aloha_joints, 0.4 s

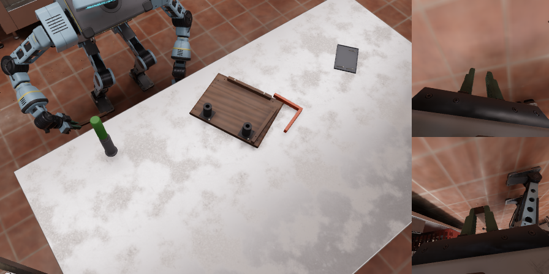R joints 8 45 13 103 -97 73 -101, 302 -390 316, 0 58 -81, -100 0 0, 19. L joints 40 33 -51 78 -159 50 17, 296 276 89, 0 0 -100, -44 -90 0, 26. Torso joints 85. Base. Camera 1493 -392 1961, -39 28 -88, 58 82 1
[0.707, 0.580, -0.886, 1.362, -2.783, 0.868, 0.295, 0.23, 0.133, 0.792, 0.222, 1.800, -1.686, 1.281, -1.769, 0.17, 0.085, 0.000, 0.000, 0.000]

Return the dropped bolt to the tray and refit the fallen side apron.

[0.706, 0.580, -0.886, 1.362, -2.783, 0.867, 0.295, 0.23, 0.133, 0.792, 0.222, 1.800, -1.685, 1.281, -1.770, 0.00, 0.085, 0.026, -0.066, -0.003]
